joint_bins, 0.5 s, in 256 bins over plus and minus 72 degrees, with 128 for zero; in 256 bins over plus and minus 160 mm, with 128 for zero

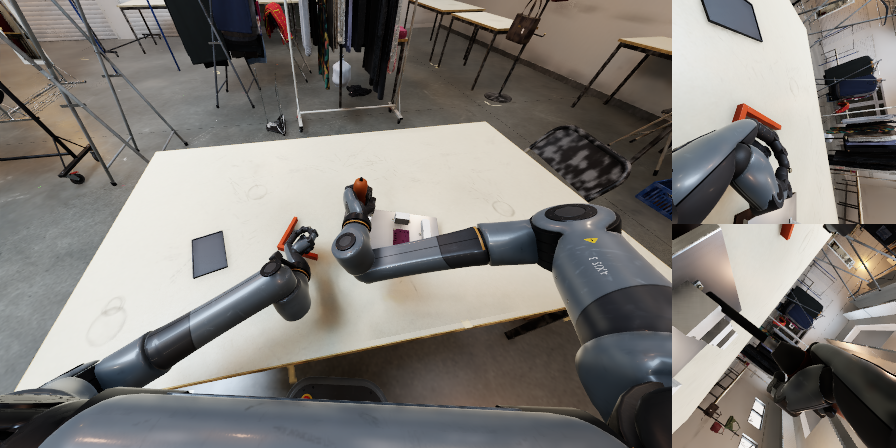R joints 66 42 -99 110 -22 -95 28, 588 -86 186, 70 -71 -2, 71 70 -2, 0, tips 38 58 105, 24 37 70, 6 36 69, -13 33 63. L joints 5 42 -44 126 147 61 15, 523 88 96, 86 -50 9, -44 -66 60, 0, tips 17 -41 107, 24 -51 108, 6 -45 65, -13 -42 58. Torso joints 610. Base. Camera 127 3 600, 64 2 -77, 4 -100 0

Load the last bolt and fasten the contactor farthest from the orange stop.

131 130 129 131 131 127 127 0 128 128 128 128 128 128 128 128 128 128 128 128 128 128 128 128 128 128 128 1 128 128 128 128 128 128 128 128 128 128 128 128 127 128 128 128
